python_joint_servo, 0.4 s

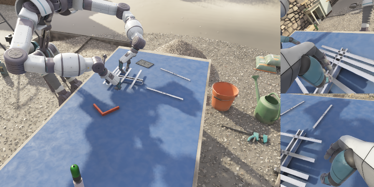R joints 79 63 -74 105 78 -53 51, 655 -247 95, -34 45 -82, 93 1 -38, 46, tips 21 26 153, 33 93 155, 9 92 154. L joints 100 28 -98 82 119 -66 -80, 660 -8 84, -3 3 -100, 56 83 1, 11, tips 21 -42 153, 33 -74 155, 9 -74 155. Torso joints 484. Base. Camera 1241 -1423 968, -24 77 -59, 95 31 2
right.servo_j([1.373, 1.106, -1.289, 1.826, 1.368, -0.921, 0.899])
right.gripper.move(0.046)
right.move_thumb(0.021, 0.026, 0.153)
right.move_index(0.033, 0.093, 0.155)
right.move_middle(0.009, 0.092, 0.154)
left.servo_j([1.743, 0.487, -1.715, 1.437, 2.070, -1.158, -1.393])
left.gripper.move(0.011)
left.move_thumb(0.021, -0.042, 0.153)
left.move_index(0.033, -0.074, 0.155)
left.move_middle(0.009, -0.074, 0.155)
torso.move(0.484)
base.move(0.000, 0.000, 0.000)

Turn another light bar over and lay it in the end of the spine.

right.servo_j([1.357, 1.084, -1.299, 1.821, 1.337, -0.905, 0.921])
right.gripper.move(0.018)
right.move_thumb(0.021, 0.040, 0.153)
right.move_index(0.033, 0.078, 0.155)
right.move_middle(0.009, 0.078, 0.154)
left.servo_j([1.759, 0.672, -1.776, 1.647, 1.923, -0.796, -0.923])
left.gripper.move(0.012)
left.move_thumb(0.021, -0.041, 0.154)
torso.move(0.485)
